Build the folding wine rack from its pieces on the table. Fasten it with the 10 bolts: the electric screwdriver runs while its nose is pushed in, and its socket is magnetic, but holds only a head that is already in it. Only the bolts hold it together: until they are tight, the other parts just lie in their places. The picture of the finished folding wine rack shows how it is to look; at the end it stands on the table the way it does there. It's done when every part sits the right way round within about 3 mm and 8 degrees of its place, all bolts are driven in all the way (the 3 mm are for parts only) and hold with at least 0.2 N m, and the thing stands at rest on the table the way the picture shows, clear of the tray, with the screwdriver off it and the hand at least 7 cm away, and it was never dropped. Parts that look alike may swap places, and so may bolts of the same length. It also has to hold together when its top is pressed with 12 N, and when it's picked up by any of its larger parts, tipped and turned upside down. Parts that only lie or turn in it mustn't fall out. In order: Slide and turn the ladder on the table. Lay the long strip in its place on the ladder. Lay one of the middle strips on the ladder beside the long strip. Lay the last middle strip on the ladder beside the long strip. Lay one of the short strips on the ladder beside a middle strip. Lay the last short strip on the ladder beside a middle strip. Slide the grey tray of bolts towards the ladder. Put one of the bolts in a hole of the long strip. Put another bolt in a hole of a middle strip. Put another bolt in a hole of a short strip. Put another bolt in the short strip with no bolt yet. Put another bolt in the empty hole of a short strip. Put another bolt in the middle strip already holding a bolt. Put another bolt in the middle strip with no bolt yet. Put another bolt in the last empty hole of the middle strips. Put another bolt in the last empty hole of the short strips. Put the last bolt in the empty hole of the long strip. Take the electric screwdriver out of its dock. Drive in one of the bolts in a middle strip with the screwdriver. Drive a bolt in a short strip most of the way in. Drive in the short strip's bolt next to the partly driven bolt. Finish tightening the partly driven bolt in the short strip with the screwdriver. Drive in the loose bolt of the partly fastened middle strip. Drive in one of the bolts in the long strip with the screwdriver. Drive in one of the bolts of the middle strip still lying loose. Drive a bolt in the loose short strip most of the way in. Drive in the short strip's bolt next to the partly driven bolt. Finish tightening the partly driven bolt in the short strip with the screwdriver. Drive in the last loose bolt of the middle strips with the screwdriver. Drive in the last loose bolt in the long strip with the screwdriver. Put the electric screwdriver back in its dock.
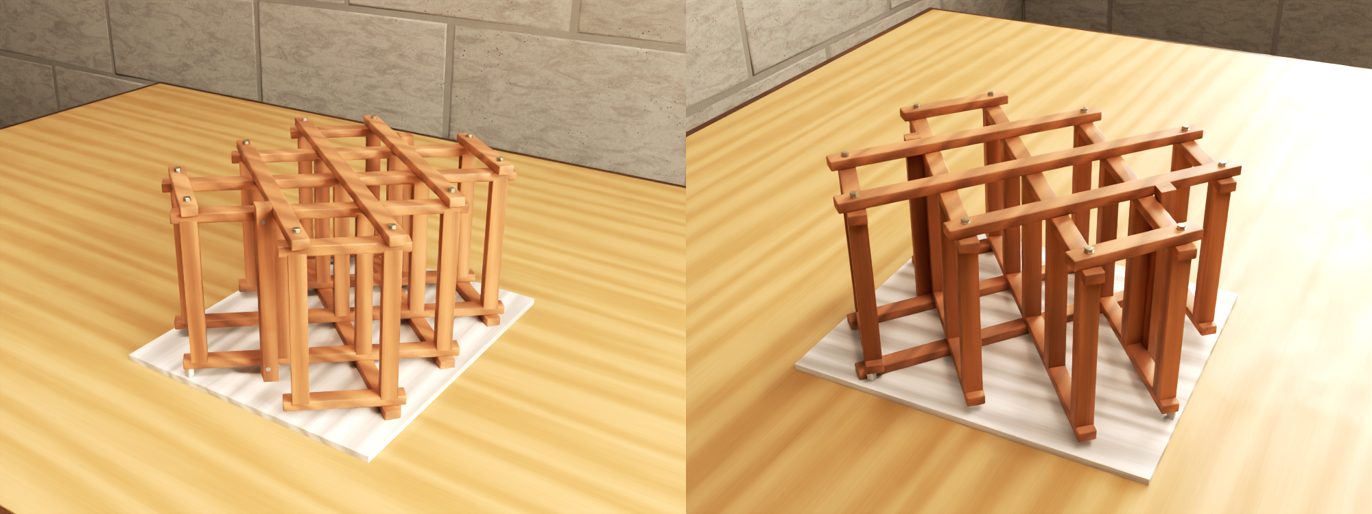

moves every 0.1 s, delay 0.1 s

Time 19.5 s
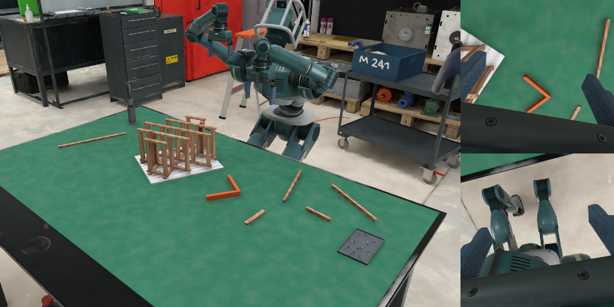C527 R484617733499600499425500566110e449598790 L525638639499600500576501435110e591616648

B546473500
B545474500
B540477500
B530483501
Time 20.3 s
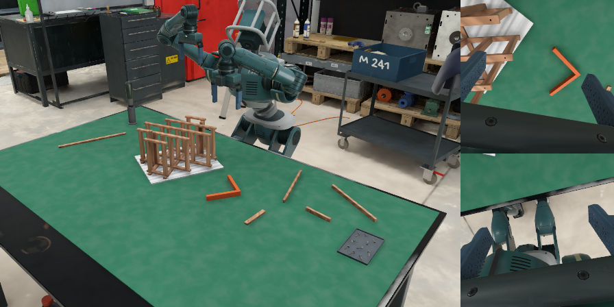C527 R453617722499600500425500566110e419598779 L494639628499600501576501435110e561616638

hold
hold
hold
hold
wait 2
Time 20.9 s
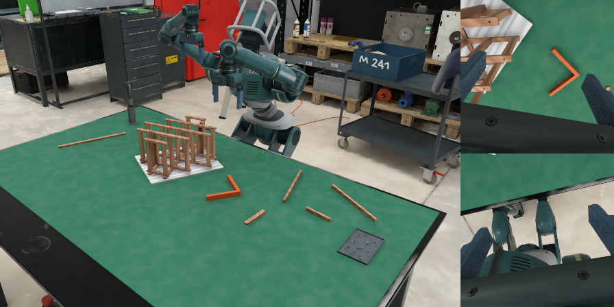C527 R453617722499600499425500566110e419598779 L494639628499600501576501435110e561616638

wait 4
R500499500 L500499500
R500494500e500494500 L500494500
R500487500e500487500 L500487500e500487500
R500481500e500480500 L500480500e500480500
R500476500e500475500 L500476500e500475500
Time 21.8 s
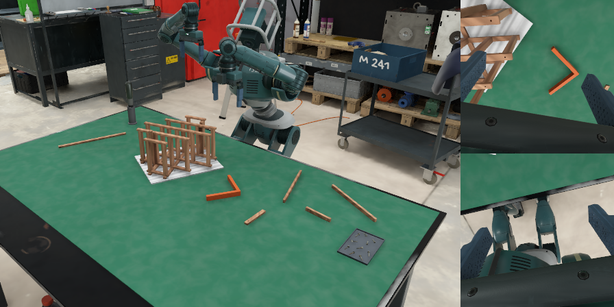C527 R453613722499600500425500566110e419593779 L494635628499600501576501435110e561611638

R500472500e499471500 L500472500e501471499
R500469500e499468500 L500469500e501468499
R500469500e497466500 L500468500e501468498
R500470500e495466500 L500470500e501470496
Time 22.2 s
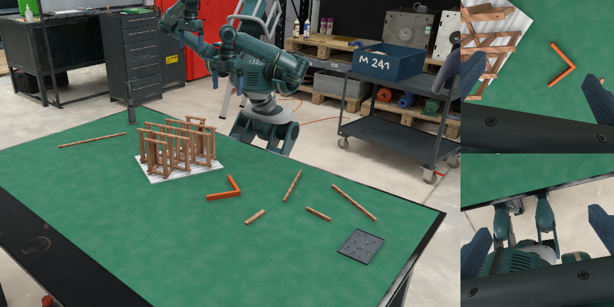C527 R453602722499600500425500566110e420584779 L494623628499600501576501435110e561601639

R500474500e493469499 L500475500e501473495
R500479500e491473499 L500480500e501477494
R500486500e491480498 L500486500e501484493
R500494500e491488499 L500493500e501492494
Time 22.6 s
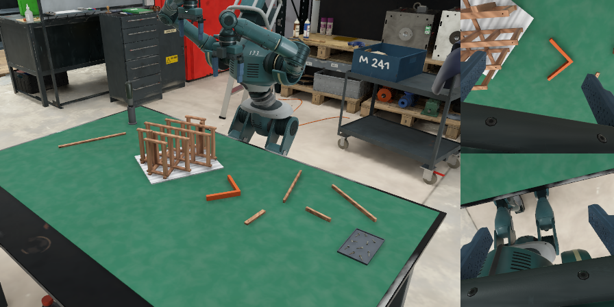C527 R453589722499600500425500566110e420571779 L495611629499600501576501435110e561588639

hold
hold
hold
hold
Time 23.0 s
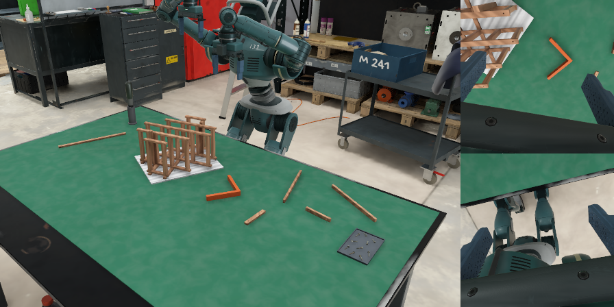C527 R453589722499600499425500566110e419570779 L495610628499600501576501435110e561588638

hold
R500499500
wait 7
R502501499500501499500
R504503498499503497500
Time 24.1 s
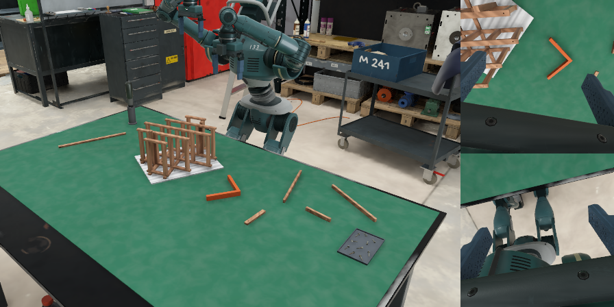C527 R453588722499600499425500566110e419569779 L495610628499600501576501435110e561588638

R507505497499505495500
R509505496499508493500
R512506495499510491500e497502505
R515507495499512488500
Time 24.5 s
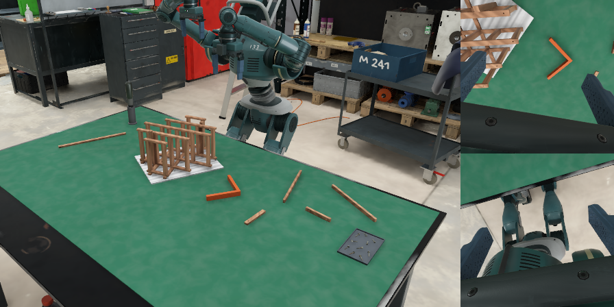C527 R457590720508600498432507573110e418571780 L494610628499600501576501435110e561588638

R518507494499514486500
R520507493500516484500e496505506
R523505492501518482500
R525503491503521480500
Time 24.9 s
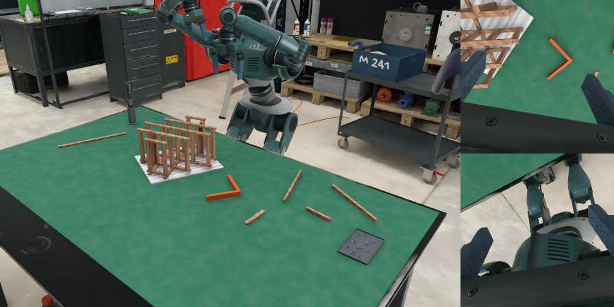C527 R465594717529595493453520586110e416573782 L494610628499600501576501435110e561587638

R525502490505524477500e496508508
R525498489507526474500
R525494488510527472500
R524491486514529470500e495509510
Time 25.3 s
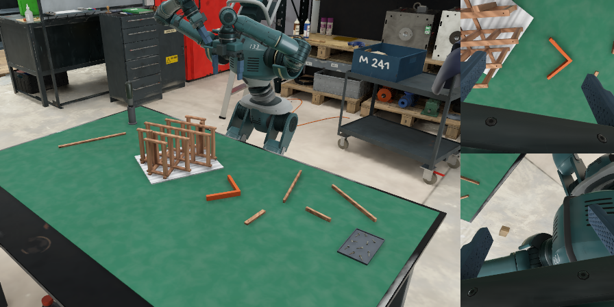C527 R474594714553583486490522597110e414576785 L495610628499600501576501435110e561588638

R521489484517531467500
R515485482520532465500
R509483479523532462500e495511512
R502483476526532460500
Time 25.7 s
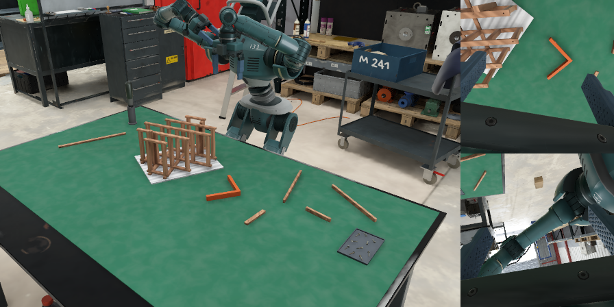C527 R483590707579556473540489591110e412580789 L495610628499600501576501435110e561588638

R494484474529532458500
R485486472531531455500
R476491471532531453500
R467498472534530451500
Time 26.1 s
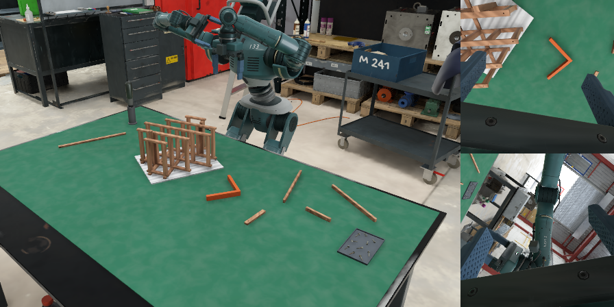C527 R481584696583519448547425547110e410585794 L495610628499600501576501435110e561587638

R459507473534530449500
R453517475533530448500
R448527480533530446500
R444537487532531446500
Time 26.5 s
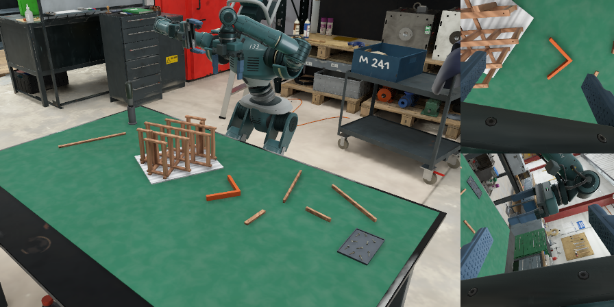C527 R465586685557499418482402489110e409591800 L495610628499600501576501435110e561587638

R441547494529533447500e500512513
R441555501527535450500
R441557509525536455500
R443559517523536462500
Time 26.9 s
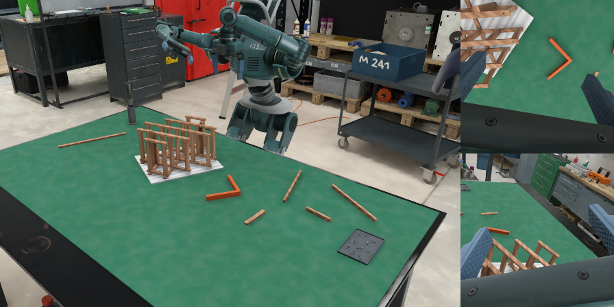C527 R440606681513513402411458483110e409596805 L494610629499600501576501435110e562587638

R444557524523536469500
R447552530523534475500
R451545534524531482500
R455538538526527486500
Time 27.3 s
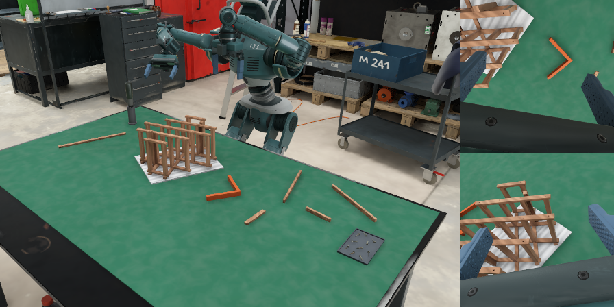C527 R416630690477549416405505529110e410599809 L495610628499600501576501435110e562587638

R463528539526522489500
R471519537524516490500
R479511534523511491500e501489494
R486504531521507491500
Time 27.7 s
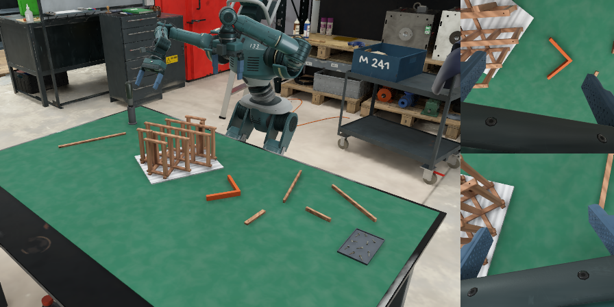C527 R398645708466583456423503564110e410596807 L495610628499600501576501435110e561588638

R492499528519504490500
R497496524516502489500
R501494521513501489500
R503493518511500489500
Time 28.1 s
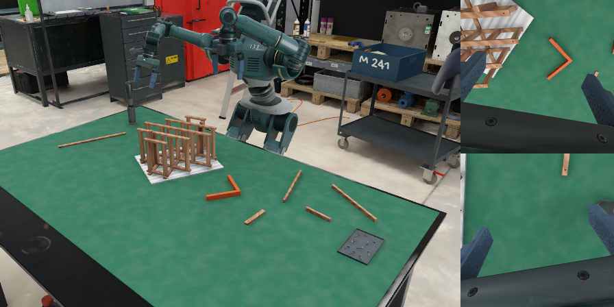C527 R395645720479596482427497568110e410594805 L494610628499600501576501435110e561588638

R504493515510499490500
R504493512508498491500e501493496
R504493510506498493500
R504494507504499494500
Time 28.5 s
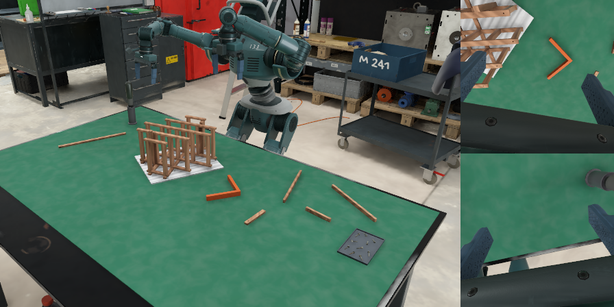C527 R396642727494600495425499567110e410591804 L494610628499600501576501435110e561588638

R503495505502499496500
R502497503502499498500
R501499501501500499500
hold
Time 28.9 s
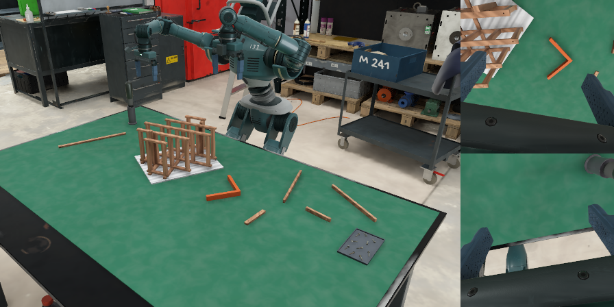C527 R398640729499600499425500566110e410591804 L494610629499600501576501435110e561588638

hold
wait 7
L499500500
L496501502501499501500
L493502504502498503500
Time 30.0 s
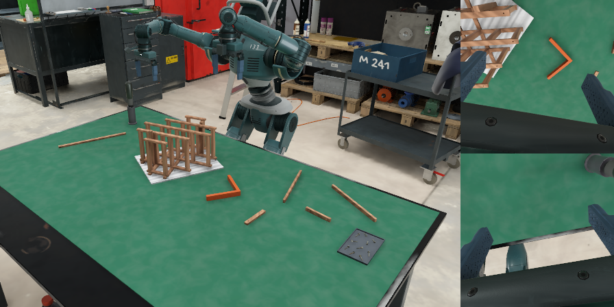C527 R398640729499600499425500566110e410591803 L494610629499600501576501435110e561588638

L489503506502497504500
L486505508503496505500e499500500
L482505511505495507500
L480504513507494508500e499502499
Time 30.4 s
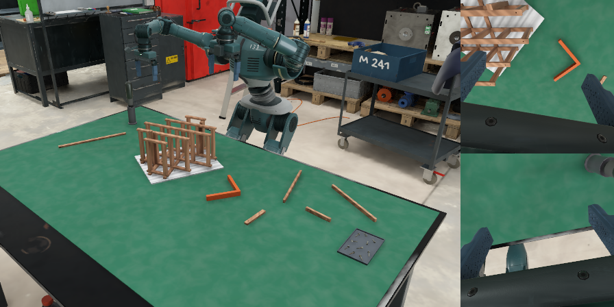C527 R398640729499600499425500566110e410591803 L489612632492600505579509439110e560589638

L477505516508492509500
L473505519510491509500e497503500
L471504522512490510500
L469501524514488511500e496503500
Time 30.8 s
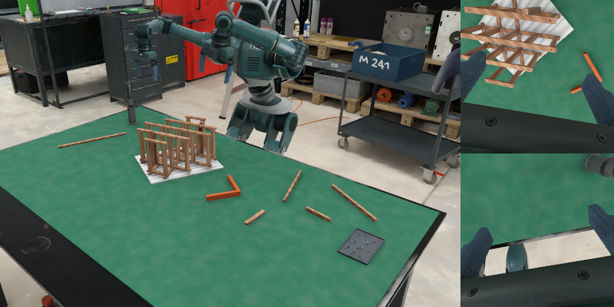C527 R398640729499600499425500566110e410591803 L479614638479597515583525450110e559589637

L468499527517486510500
L466497529519485510500e495504499
L465495531522484510500e496503499
L465491531525482508500
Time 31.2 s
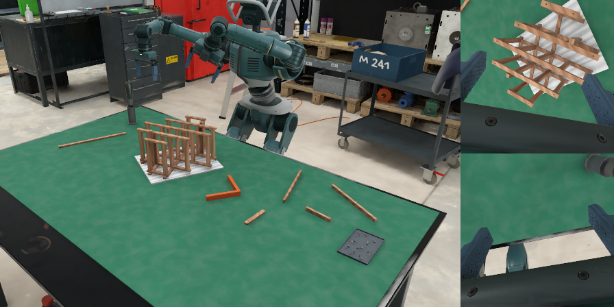C527 R398640729499600499425500566110e410591803 L462613651458584533585550482110e556592637

L465488531528481507500e494507499
L465485529531481506500e495505500
L467482527534480504500
L467480523538479502500e494508499
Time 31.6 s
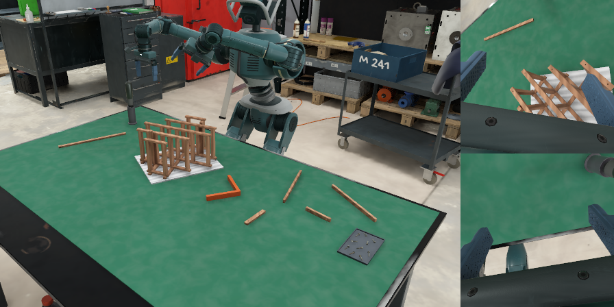C527 R398640729499600499425500566110e410591803 L447607664438560550578555530110e553595637

L467477518541479501500
L469478512543478499500e494508500
L470478506545478496500
L471480499547479495500
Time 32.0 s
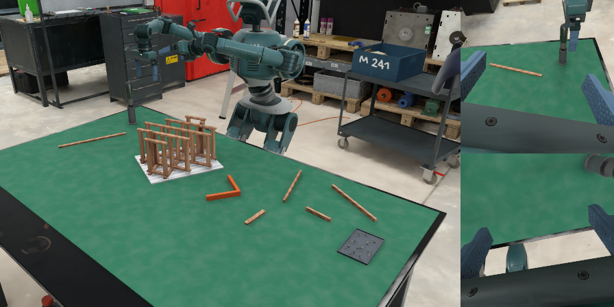C527 R398640729499600499425500566110e410591803 L432597671420526554559518578110e550598637

L473485492550479495500
L475491486552480493500
L479495485553481492500
L482501488555482491500
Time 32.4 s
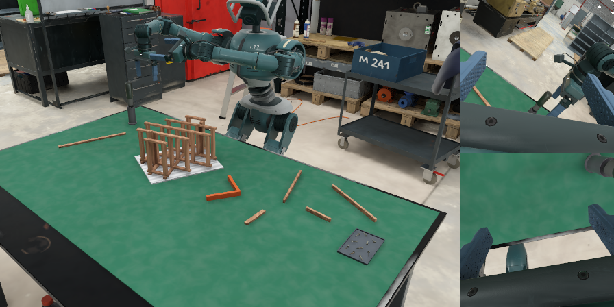C527 R398640729499600499425500566110e410591803 L422591667408501539535457583110e547601637

L485508491556484490500
L488516490556484490500e490504503
L492525489556482490500e490503503
L497532489554481490500e490504503
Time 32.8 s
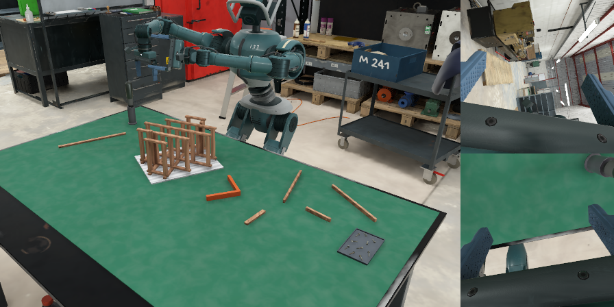C527 R398640729499600499425500566110e410591803 L415597661400494505506401514110e542603639

L499539486549478489500e488504505
L496540477537475487500
L491534470519478484500e478500510
L490529471508483480500e477501512
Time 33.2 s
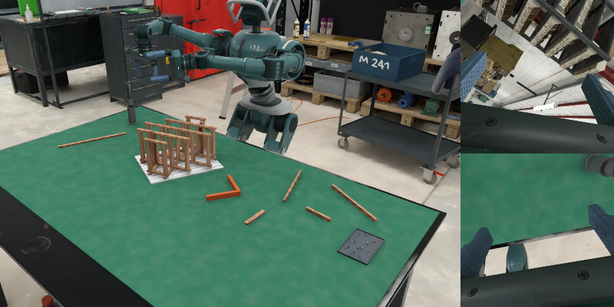C527 R398640729499600499425500566110e410591803 L413614653405518474497413451110e535605642

Re500499500 L493531478506487477500e476501513
L497532487506491476500e477500514
L502533493507493475500
L509535492509493475500
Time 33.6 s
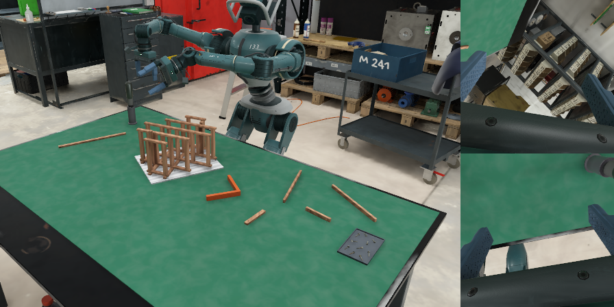C527 R398640729499600499425500566110e410591803 L411628645423552462477423441110e525604648

L517532486510491476500
L524530483510490476500e490492509
L527524485510491478500e491488509
L527517489510492480500e492489509
